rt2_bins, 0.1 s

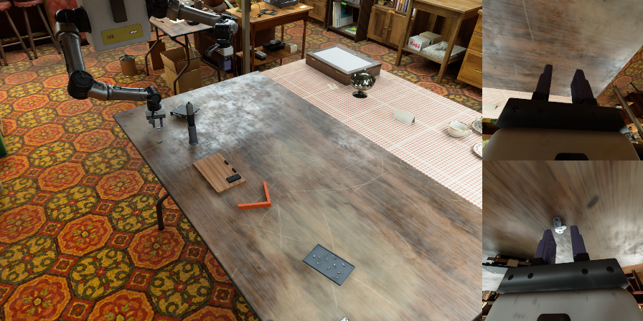R 390 2 25, -11 4 -99, -36 -93 0, 28. L 480 367 283, 0 0 -100, -100 -1 0, 35. Base. Camera 2053 -506 1083, -67 41 -62, 53 85 -2

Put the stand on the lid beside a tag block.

0 128 128 125 128 128 128 182 128 128 128 128 128 128 161 128 128 128
